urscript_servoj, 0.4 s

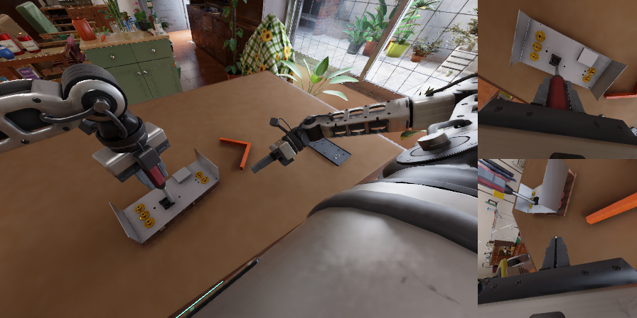R joints 30 87 -66 110 -29 44 -59, 329 -252 75, 16 84 -51, 59 -50 -63, 2. L joints 92 18 -91 102 -88 90 109, 385 9 165, 0 1 -100, 41 -91 -1, 28. Torso joints 373. Base. Head -33 50. Camera 104 -42 482, 54 -35 -76, -55 -84 0
servoj([0.5178, 1.5180, -1.1459, 1.9146, -0.5139, 0.7675, -1.0286]) # right
rq_move(251) # right
servoj([1.6041, 0.3061, -1.5866, 1.7870, -1.5402, 1.5664, 1.9012]) # left
rq_move(189) # left
set_torso([0.373])
set_base([0.000, 0.000, 0.0000])
set_head([-0.5775, 0.8715])

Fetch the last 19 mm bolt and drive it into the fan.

servoj([0.3424, 1.3423, -1.0907, 2.0139, -0.2342, 0.6440, -1.9455]) # right
rq_move(255) # right
servoj([1.5974, 0.3093, -1.5912, 1.7894, -1.5498, 1.5563, 1.9008]) # left
rq_move(255) # left
set_base([0.000, 0.000, 0.0001])
set_head([-0.5754, 0.8702])
